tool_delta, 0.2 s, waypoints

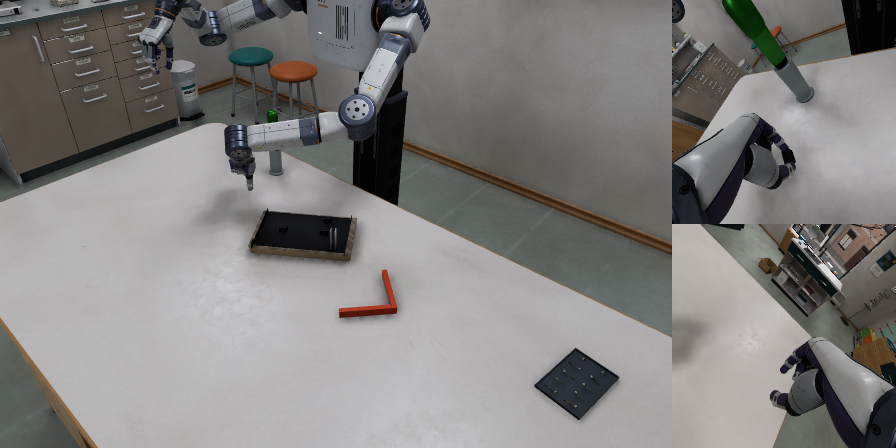R -509 516 1489, 0 100 0, -54 0 -84, 17, tips 15 24 125, 15 69 126, 6 44 74, -10 40 66, -21 39 59. L -259 815 1325, 0 100 0, 15 0 -99, 7, tips 15 -32 124, 16 -63 125, 7 -45 63, -10 -43 56, -22 -42 51. Base. Camera 856, 0 59 81, 100 0 0

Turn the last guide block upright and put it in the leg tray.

R500500500500500500499t500500499i499500500m500500500r500500500l500500499 L500500468500500500493t501491498i502510497m500500501r500500500l501501501 B500500500
